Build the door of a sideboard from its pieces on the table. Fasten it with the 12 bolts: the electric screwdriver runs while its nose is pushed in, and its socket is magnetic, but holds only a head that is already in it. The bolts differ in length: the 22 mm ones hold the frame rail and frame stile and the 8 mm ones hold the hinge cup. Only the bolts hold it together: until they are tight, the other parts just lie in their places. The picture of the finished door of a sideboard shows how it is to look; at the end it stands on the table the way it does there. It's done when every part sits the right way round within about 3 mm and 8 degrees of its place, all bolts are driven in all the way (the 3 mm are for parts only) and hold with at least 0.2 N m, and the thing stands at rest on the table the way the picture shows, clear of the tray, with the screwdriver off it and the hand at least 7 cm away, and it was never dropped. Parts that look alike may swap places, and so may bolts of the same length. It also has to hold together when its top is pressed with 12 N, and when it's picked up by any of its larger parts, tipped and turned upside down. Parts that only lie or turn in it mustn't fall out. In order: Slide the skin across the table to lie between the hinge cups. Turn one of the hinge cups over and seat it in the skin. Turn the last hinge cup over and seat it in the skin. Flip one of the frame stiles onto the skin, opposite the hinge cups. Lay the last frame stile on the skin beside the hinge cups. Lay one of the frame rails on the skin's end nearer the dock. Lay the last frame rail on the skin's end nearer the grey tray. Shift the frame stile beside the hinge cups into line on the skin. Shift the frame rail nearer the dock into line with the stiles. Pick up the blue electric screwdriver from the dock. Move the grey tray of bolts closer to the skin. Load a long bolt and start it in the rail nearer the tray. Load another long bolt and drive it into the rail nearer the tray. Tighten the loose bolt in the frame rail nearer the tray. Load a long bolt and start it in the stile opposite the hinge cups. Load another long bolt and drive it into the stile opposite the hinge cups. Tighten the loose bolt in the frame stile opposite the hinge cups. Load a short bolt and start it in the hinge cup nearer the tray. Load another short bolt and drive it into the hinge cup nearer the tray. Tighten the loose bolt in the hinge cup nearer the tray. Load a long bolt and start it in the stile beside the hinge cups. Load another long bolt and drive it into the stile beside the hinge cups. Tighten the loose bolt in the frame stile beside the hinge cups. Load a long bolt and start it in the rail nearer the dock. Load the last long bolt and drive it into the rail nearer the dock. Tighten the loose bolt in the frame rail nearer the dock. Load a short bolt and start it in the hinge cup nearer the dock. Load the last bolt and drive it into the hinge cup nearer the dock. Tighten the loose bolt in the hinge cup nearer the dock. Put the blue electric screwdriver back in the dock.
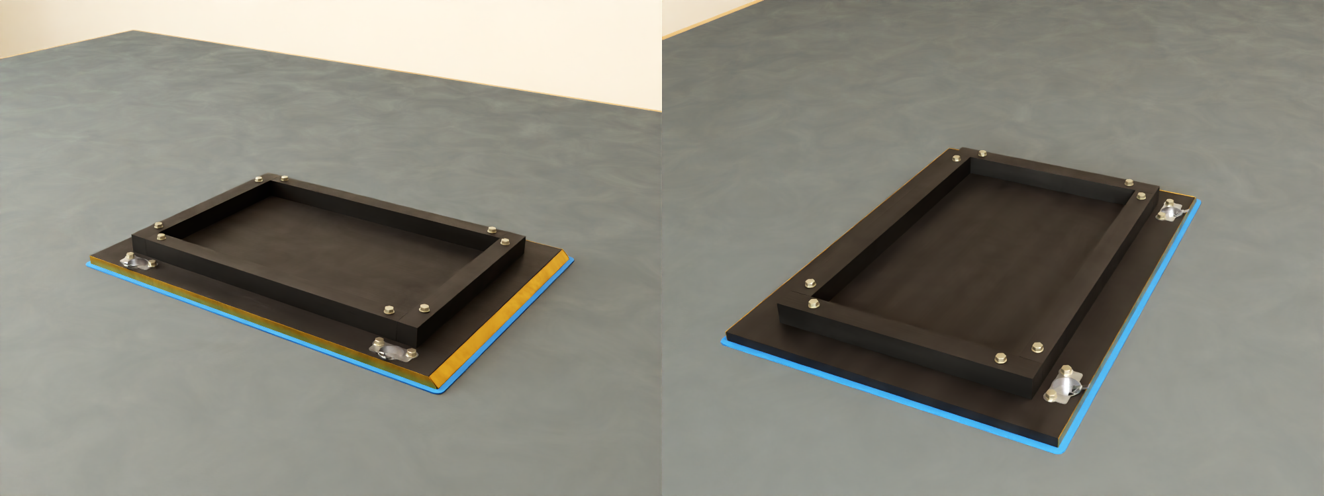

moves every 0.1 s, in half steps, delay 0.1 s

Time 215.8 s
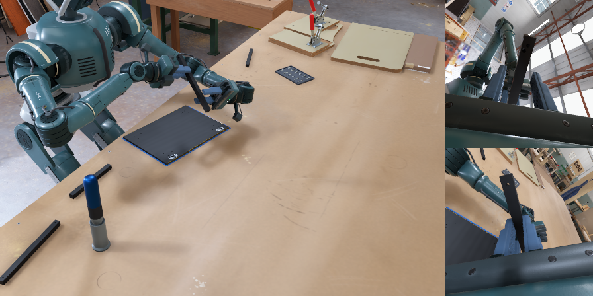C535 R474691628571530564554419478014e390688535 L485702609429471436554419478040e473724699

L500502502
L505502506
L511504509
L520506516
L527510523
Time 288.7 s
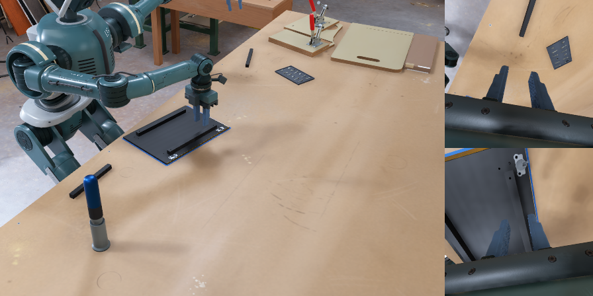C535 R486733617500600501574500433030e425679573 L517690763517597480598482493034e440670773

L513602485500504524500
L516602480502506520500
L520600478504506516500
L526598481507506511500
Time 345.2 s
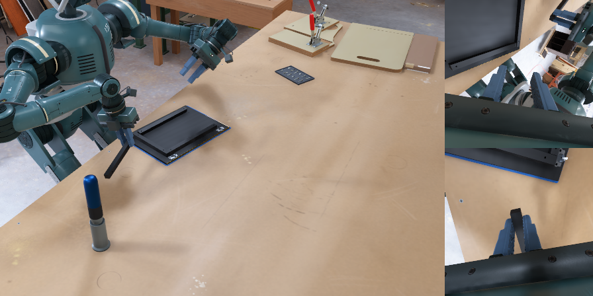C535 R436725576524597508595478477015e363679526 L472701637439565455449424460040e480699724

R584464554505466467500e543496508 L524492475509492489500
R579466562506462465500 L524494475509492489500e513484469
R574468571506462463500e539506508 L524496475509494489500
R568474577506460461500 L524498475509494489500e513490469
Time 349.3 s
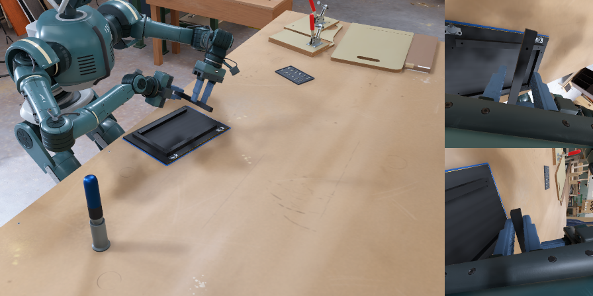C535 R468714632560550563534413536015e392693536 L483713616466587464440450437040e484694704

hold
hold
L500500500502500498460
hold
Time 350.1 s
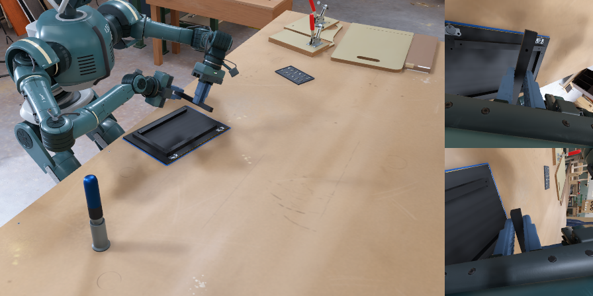C535 R468714632560550563534413536015e392693536 L483714616466587464440451437014e484694703

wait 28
R500500500500500500525
hold
hold
hold
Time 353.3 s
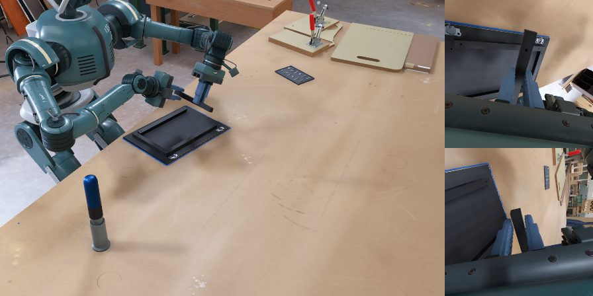C535 R468714632560550563534413536030e392693536 L483714616466587464440451437014e484694703

hold
hold
R496496496
R489490489
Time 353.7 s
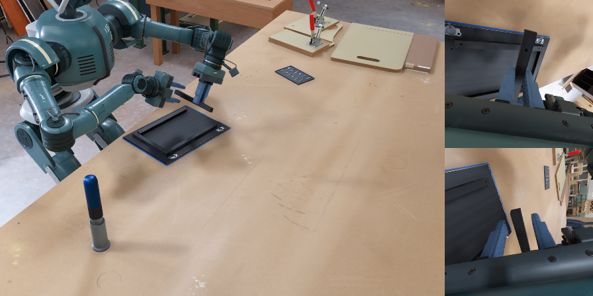C535 R468713631560550563534413536040e391693536 L483714616466587464440451437014e484694703

R481482476498500500500
R474476464496500502500
R471468451492500503500 L500500502
R473462434486502503500 L501502506504500498500
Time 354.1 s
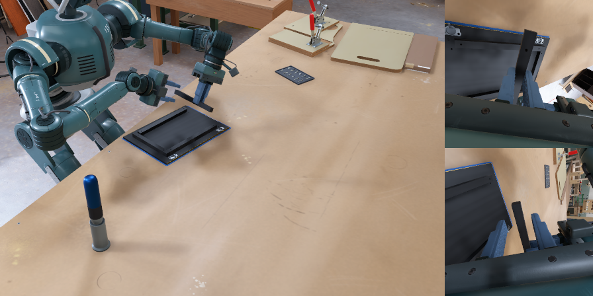C535 R462708624559552561535415539040e384688532 L483714616466587464440450437014e484694704

R478458422480502504500 L503510514509500491500
R485456413474504505500 L507522527516500484500
R488456407469504507522 L512538543524498477500
R490456404469506507500e463450492 L516556557531498473500
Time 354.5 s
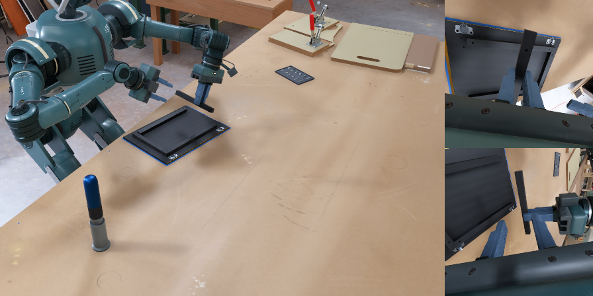C535 R459699606559565549539424552046e373678528 L484719622476594474436465432014e485693706

R490460401471508509500 L516566559535498470500
R488466399477512514500 L515566553531498473500
R484472399484518518500 L512556543524498477500
R481478397490522521500 L507540529516498484500
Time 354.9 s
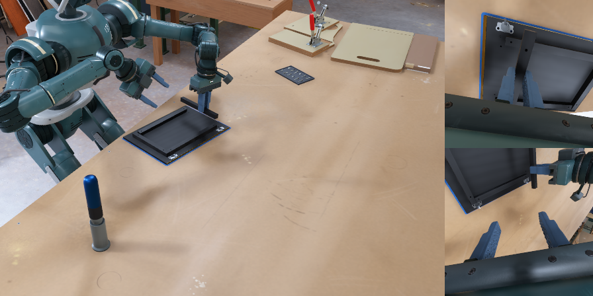C535 R455691584555577532551438560062e365671526 L488732633496600495433494426014e484693709

R477480394494526523500 L504522518511498491500
R475482394496528524500 L503510506
R475484396496530524500e480482500
R475484396496530524500 L500500500
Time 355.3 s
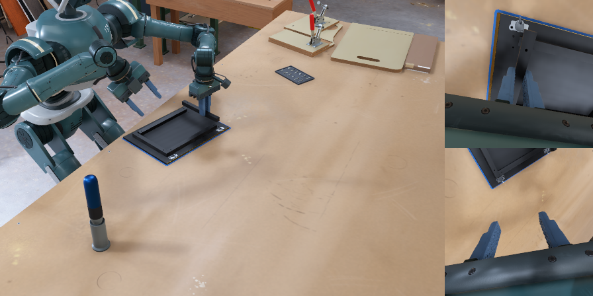C535 R450687562546587519572451549062e360668526 L488735635500600500434500425014e484693709

R475486394498532524500
R473490394500536524500
R471492396500540524500
R469496397502544522500
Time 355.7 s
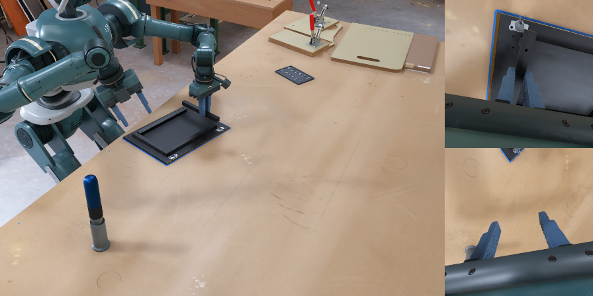C535 R444684539534594509589465528062e358666526 L488735635500600500434500425014e484693709

R467500397502550520500
R467502397502552520500e498488504
R468500399504552520500
R467498397504552520500
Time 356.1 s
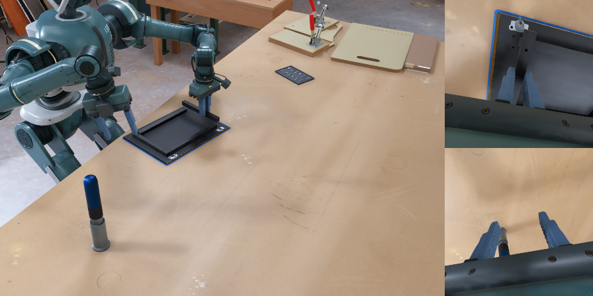C535 R437684517521598502597479492062e358664527 L488735635500600500434500425014e484694709

R467500397502552520500
R470500399502554520500
R472500404502550518500
R473502414502544516500
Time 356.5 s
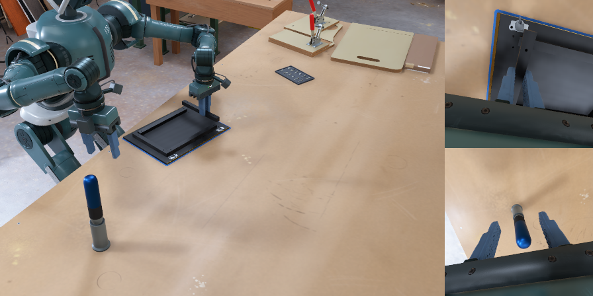C535 R430684496508600500589493455062e365660528 L488735635500600500434500425014e484694709

R477502432501536514500
R485500453499524510500
R493500473499514506500
hold
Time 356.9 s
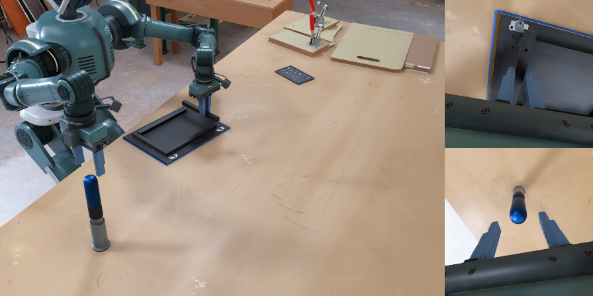C535 R426684485500600501579501438062e374658531 L488735635500600500434500425014e484694709

R502502496
hold
hold
hold
hold
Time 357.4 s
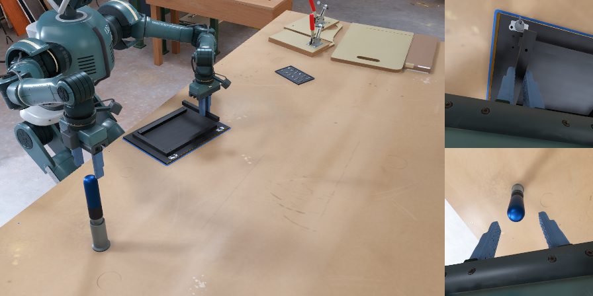C535 R426684484500600501578501438062e374658531 L488735635500600500434500425014e484694709

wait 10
L501504506
L501506514
L502512520
L502516522
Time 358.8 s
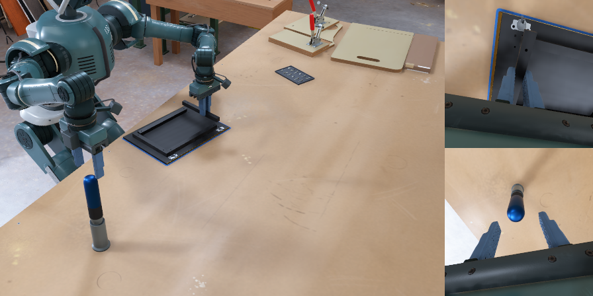C535 R426684484500600501578501438062e374658531 L488736637500600500434500425014e484695712

L502522520
L502524516
L499526508
L498524502
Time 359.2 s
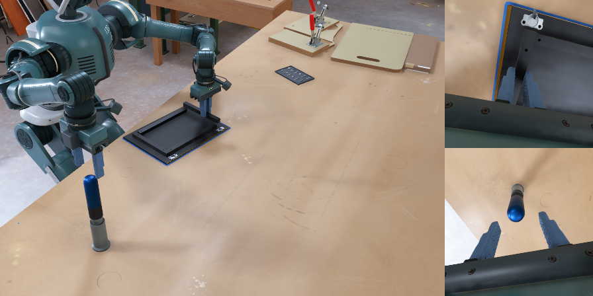C535 R426684484500600501578501438062e374658531 L489741641500600500434500425014e483696715

L498522498
R500500500 L498518498
L498516498
L498518498
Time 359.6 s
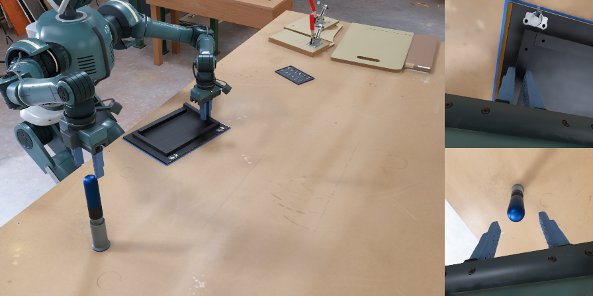C535 R426684485500600500578500438062e374657531 L489743641500600501434500425014e483697715

L498520498
L498520498500498500500
L498520498500496500500
L498516500500494500500
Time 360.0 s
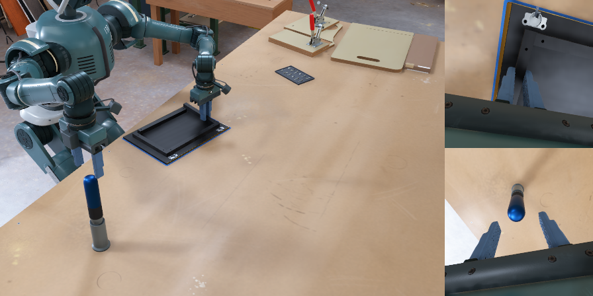C535 R426684485500600501578500438062e374658531 L489744641501600500434501425014e483698715

L498516500500492500500
L498516502500494502500
hold
hold
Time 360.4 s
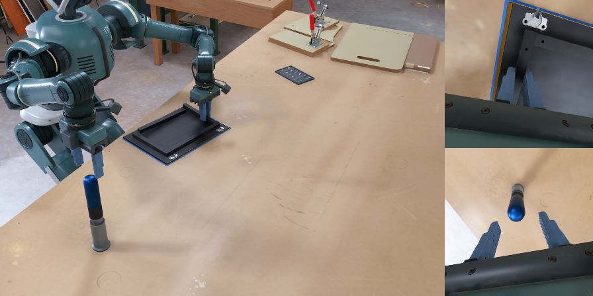C535 R426684484500600501578500438062e374658531 L488744640500600499435500424014e483698715

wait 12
L498514502502500500500
L498514502502502500500
L498512502502504502500
L498510502502506502500
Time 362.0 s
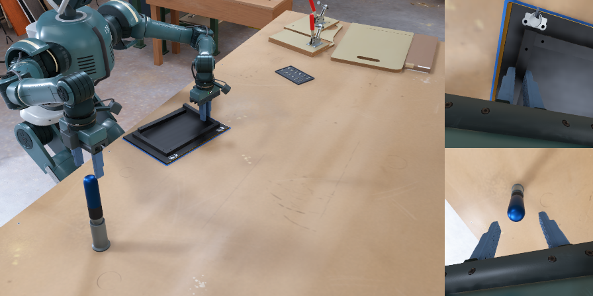C535 R426684485500600501578500438062e374658531 L488744640501600499435500424014e483698715

L500510502502506502500
hold
L498508502
L498508500500500502500
L498508500500498502500
L498508500502494502500
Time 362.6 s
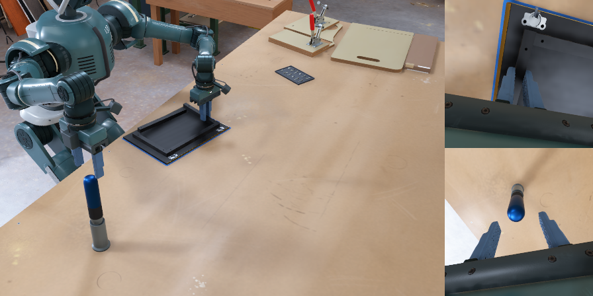C535 R426684485500600501578500438062e374658531 L489744640500600499433500425014e483698715

L498508500502492500500
hold
L500508502500496502500
hold
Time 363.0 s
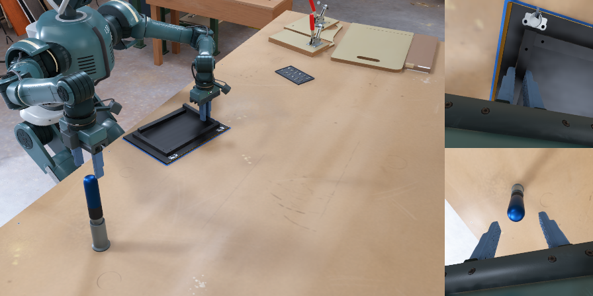C535 R426684484500600501578500438062e374657531 L488744640501600500435500424014e483698715

hold
hold
hold
hold
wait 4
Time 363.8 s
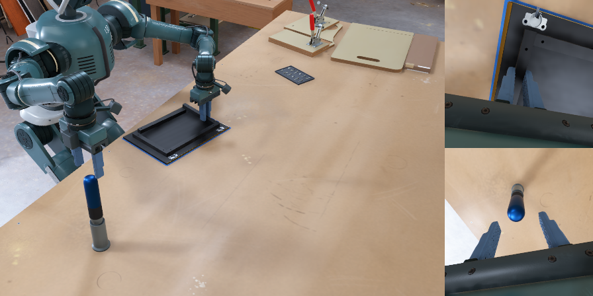C535 R426684484500600501578500438062e374658531 L488744640500600499436499423014e483698715

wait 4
L500508504502500500500
L500508504502502500500
L500508504502504500500
L500506502502506500500
L500506502502506502500
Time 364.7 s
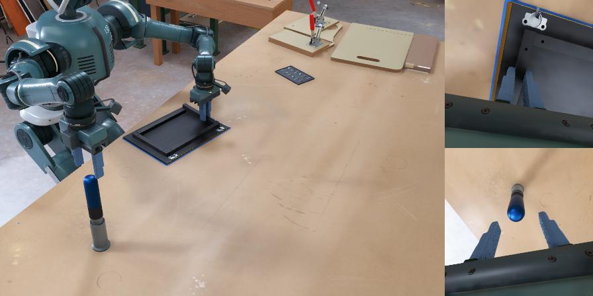C535 R426684484500600501578500438062e374658531 L488744640501600499435500424014e483698715

L500506502502506502500
hold
L498506500
L498506500500498502500
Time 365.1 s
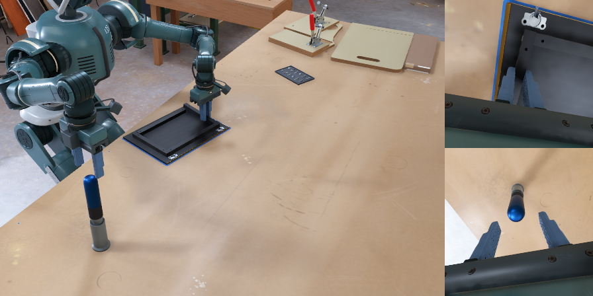C535 R426684485500600501578500438062e374658531 L489744641501600500433500426014e483698716

L498504500500494502500
L500504500502492502500
R500500500
L500504498502494502500
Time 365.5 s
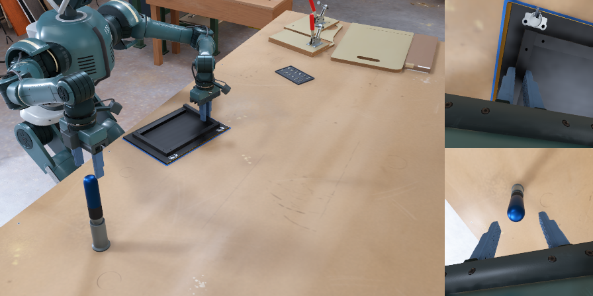C535 R426684485500600501578500438062e374658531 L489744640501600499434500424014e483698715

hold
hold
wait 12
L500504500500498500500
L500504500500500500500
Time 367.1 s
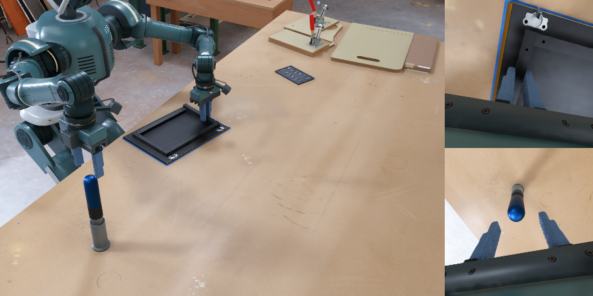C535 R426684485500600501578500438062e374658531 L489744640501600500435500424014e483698715

L500502498500502502500
L500502498502504502500
L500502500502504500500
L500502500500504500500
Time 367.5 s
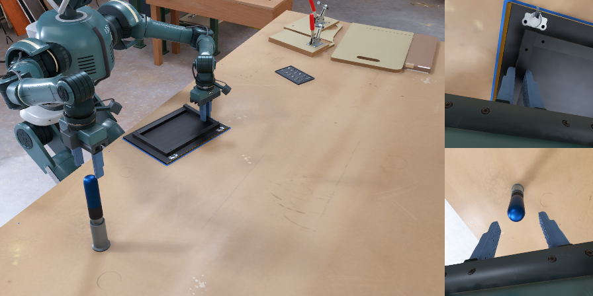C535 R426684485500600501578500438062e374658531 L489744640501600500434500425014e483698715

hold
L498502500500498502500
L498502500500496502500
L498502502502494500500
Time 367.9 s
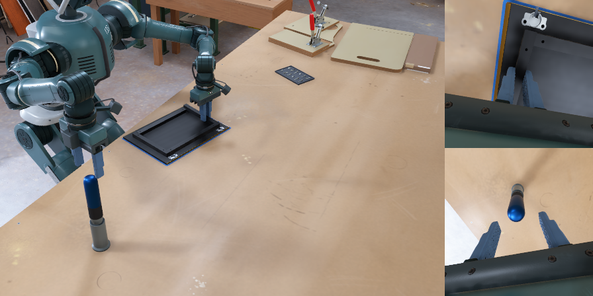C535 R426684484500600501578500438062e374658531 L489744640500600499434500425014e483698716

L498502502502494500500
L498502502502494502500
L496502502500494502500
hold
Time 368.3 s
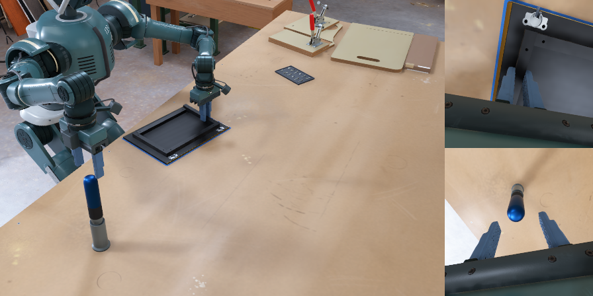C535 R426684484500600501578501438062e374658531 L489744641501600500435500424014e483698716

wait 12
L498502502
L498500502502500502500
L498498502
L498490500502502500500
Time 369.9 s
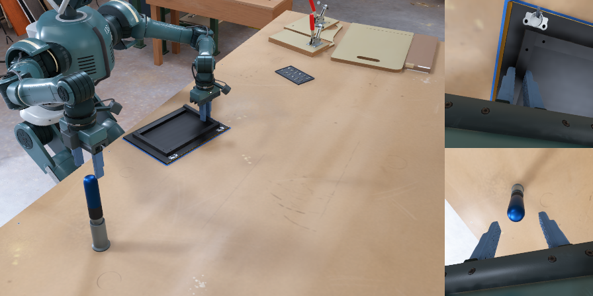C535 R426684484500600501578501438062e374658531 L488744641500600500434500424014e483698716

L498482500
L499474494500502500500
L499470486
L498470480
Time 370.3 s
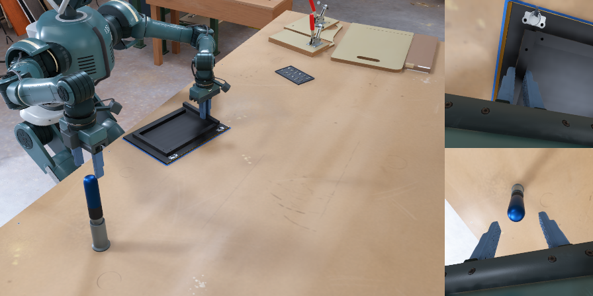C535 R426684485500600500578500438062e374658531 L488740640501600501434501425014e483696714

L498474476
L500482480
L501490486
L499494492
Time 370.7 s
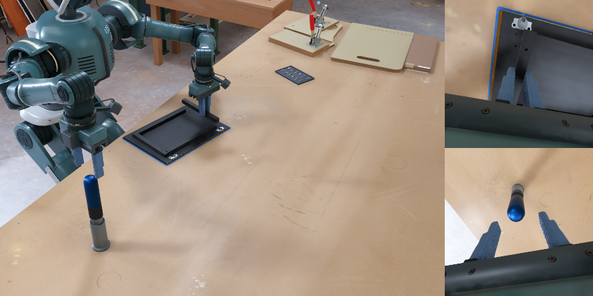C535 R426684484500600501578501438062e374658531 L488736636500600500433500425014e484694709

L500498496
hold
hold
hold
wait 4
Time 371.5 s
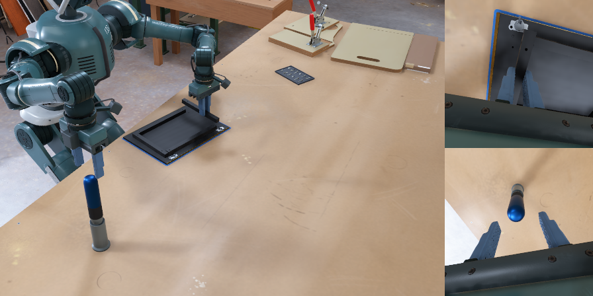C535 R426684485500600501578501438062e374658531 L488735635500600500433500425014e484694709

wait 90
L500500502
L501502506498500498500
L501504512
L504506520496500496500
L504510524495500494500
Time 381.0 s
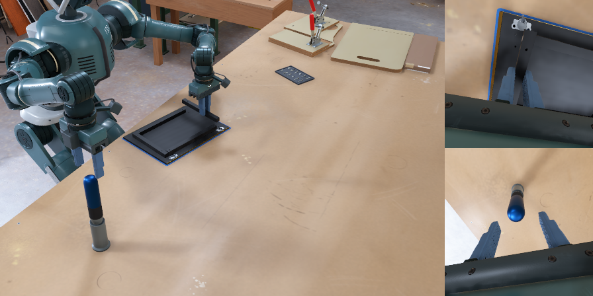C535 R426684484500600501578501438062e374658531 L488736637502600498433500425014e484695713

L502516522495500494500
L502518518498500496500
L501520510498500498500
L500522502
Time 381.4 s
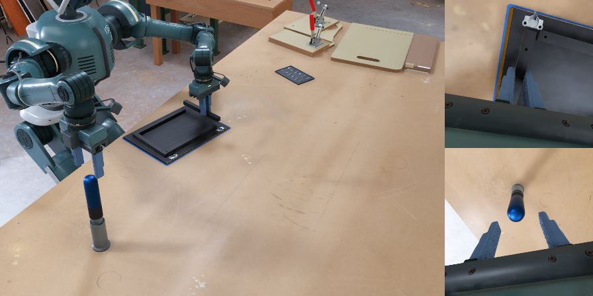C535 R426684485500600501578501438062e374658531 L489740641505600495433500425014e483696718

L500522500
L498518498
L498514498
L498512496
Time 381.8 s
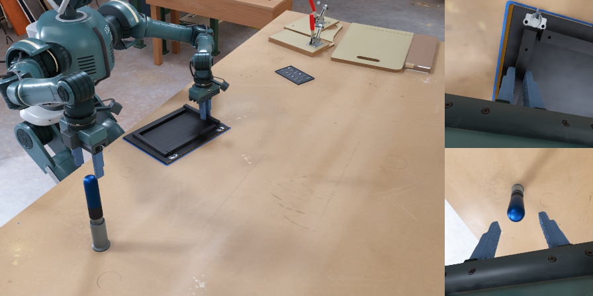C535 R426684485500600501578501438062e374658531 L489744641505600495433500425014e482698718

L500510498
L500510498
hold
L500506500
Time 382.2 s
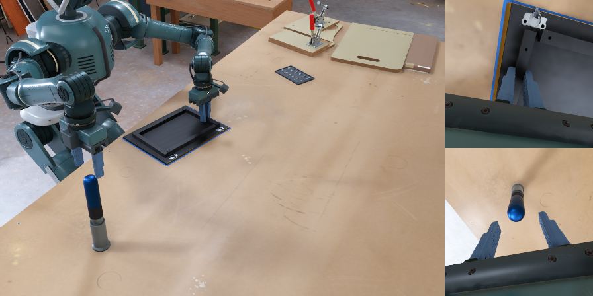C535 R426684485500600501578500438062e374657531 L488745641505600495433500425014e482699718

L500506500500498500500
L500506500500496500500
hold
L500506500500494500500
hold
L500506500500494500500
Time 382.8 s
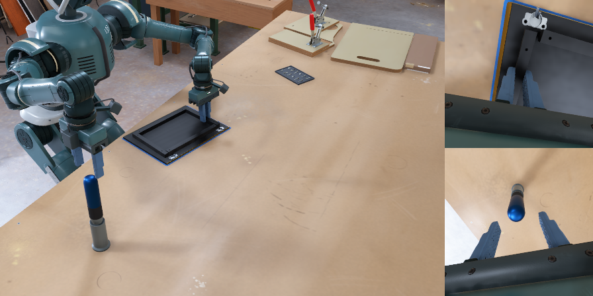C535 R426684485500600501578500438062e374658531 L489745641505600495435500424014e482699718

hold
hold
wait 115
L500506500500496500516
hold
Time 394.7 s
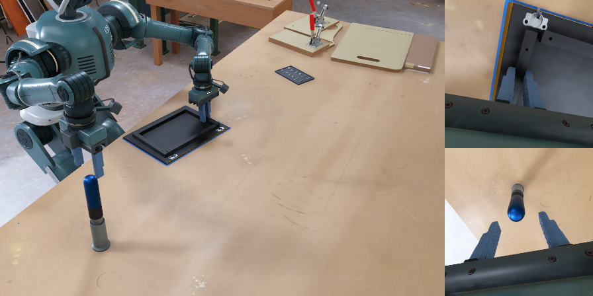C535 R426684485500600501578500438062e374658531 L488746641505600496435500424016e482699718

L500504500500498500500
hold
L500494500500502500500
L500482500500504500500
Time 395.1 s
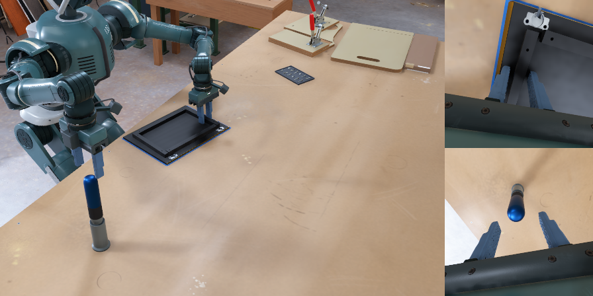C535 R426684484500600501578501438062e374658531 L488746641505600496435500424030e482699718

L500470500500506500500
L498458496500510500500
L495454488500516500500
L488460477502526500500
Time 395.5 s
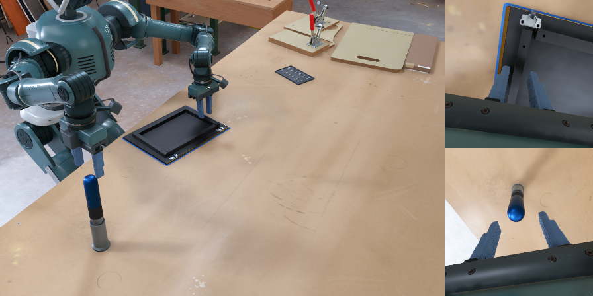C535 R426684485500600501578500438062e374657531 L488738640505600495430500429030e483696717

L482472466502536500500
L477484456502548502500
L473496449504556500504
L470502445504560500500
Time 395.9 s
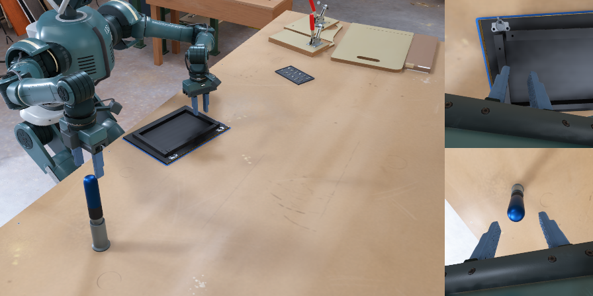C535 R426684485500600500578500438062e374657531 L483734631503600496410501456031e484694707

L470504445502560500500
L472504447502560502500
L472504447502562500500
L472504447502562500500
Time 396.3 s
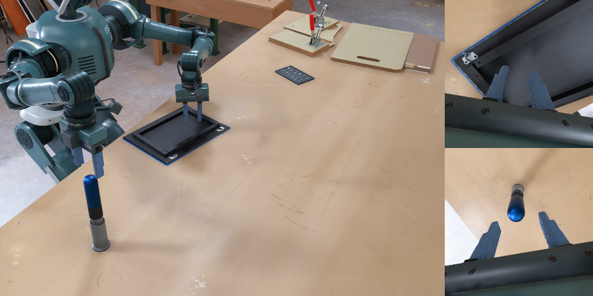C535 R426684485500600500578500438062e374657531 L477734619502600497400502501034e484693694

L472504447502560500500
L472504445502560500500
L472504447502560500500
L475502452502554500500
